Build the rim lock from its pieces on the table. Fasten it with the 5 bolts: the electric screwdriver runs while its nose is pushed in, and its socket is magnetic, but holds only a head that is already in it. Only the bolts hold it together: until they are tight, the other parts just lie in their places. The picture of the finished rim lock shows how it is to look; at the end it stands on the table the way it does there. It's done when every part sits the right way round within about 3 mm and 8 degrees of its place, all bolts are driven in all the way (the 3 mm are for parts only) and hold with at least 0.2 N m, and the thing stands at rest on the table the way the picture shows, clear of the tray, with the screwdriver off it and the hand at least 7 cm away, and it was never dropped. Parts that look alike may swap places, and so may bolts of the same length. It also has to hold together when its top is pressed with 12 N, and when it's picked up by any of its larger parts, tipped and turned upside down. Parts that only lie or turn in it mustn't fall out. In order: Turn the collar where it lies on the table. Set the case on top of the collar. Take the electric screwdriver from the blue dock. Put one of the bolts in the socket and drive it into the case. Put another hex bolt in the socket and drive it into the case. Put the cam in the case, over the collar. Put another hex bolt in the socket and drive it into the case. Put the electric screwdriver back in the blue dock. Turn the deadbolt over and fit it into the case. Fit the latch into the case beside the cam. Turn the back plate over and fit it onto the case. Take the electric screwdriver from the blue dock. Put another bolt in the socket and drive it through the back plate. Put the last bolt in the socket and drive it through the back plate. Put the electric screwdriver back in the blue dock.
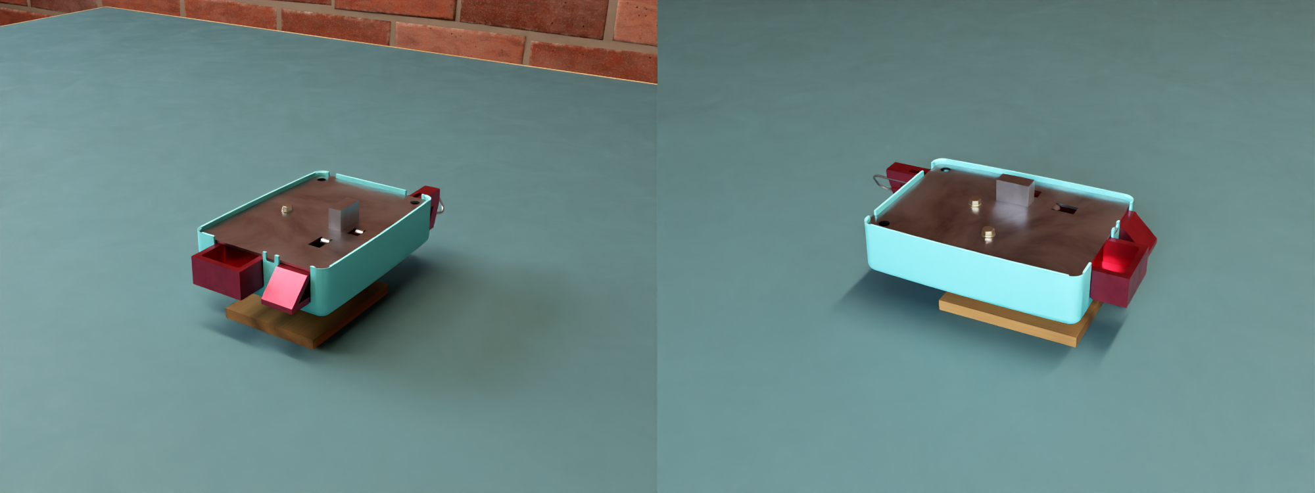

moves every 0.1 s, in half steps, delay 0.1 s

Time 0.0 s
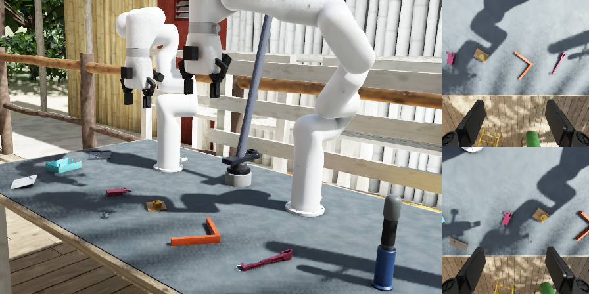C513 R432555617500600501576501434089e438494723 L487536549500600500576500435089e589499561

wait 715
R500500500500500500460 L500500500500500500484
R494504506500504500460 L497508503500498500500
R485508513500508500460 L492518509500494500500
R468518524500516500460 L482538519500486500500
R452528534500526500460 L473556527500478500500
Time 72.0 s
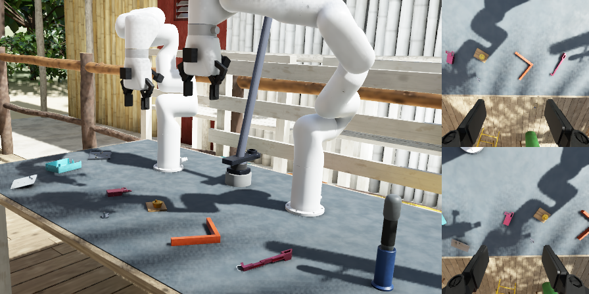C513 R430556619500600501573501431071e438495726 L486538550500600500578500437079e589498562

R438538543500532500460 L468574536500474500500
R431540550500536500465 L464582540499470501500
R425542553500538500500 L461588543499468501500e475488517
R425544553500536500500 L461586546501468501500
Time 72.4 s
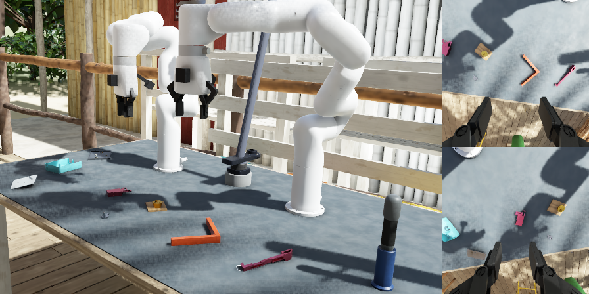C513 R418563627501600501556501417039e439497732 L479553557501600500588499452073e585496566

R423546556500538500500 L464588546501468501500
R428544553499538501500 L464586546500470503500
R427544554499538501500 L462588544500468503500
R427546557500538500500 L461590546500468503500
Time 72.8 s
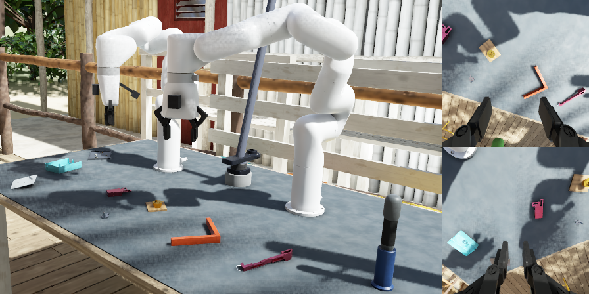C513 R400574641501600500526500404022e445499737 L470574567501600500597499477073e573492576

R426546559501538501500 L459588544500470503500
R424546560501540501500 L459588544500468503500
R425544556500538500500 L458584546500468503500
R425542553499538501500 L459586544500468503500
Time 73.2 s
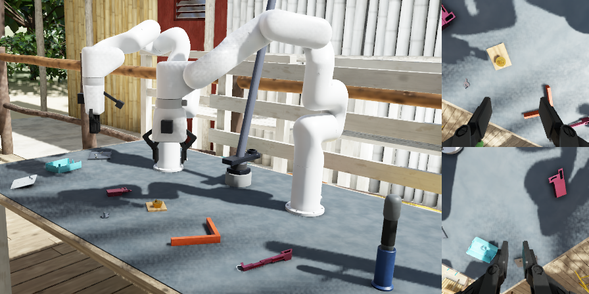C513 R385583652502600501501501400022e447498736 L462591576501600500600499498073e561491590

R421544554500538503500 L458586543500470503500e424534594
R423544553500538503500 L462580536500472503500
R424544554500538500500 L471564527500478503500
R425544553500538500500 L483544520500486503500
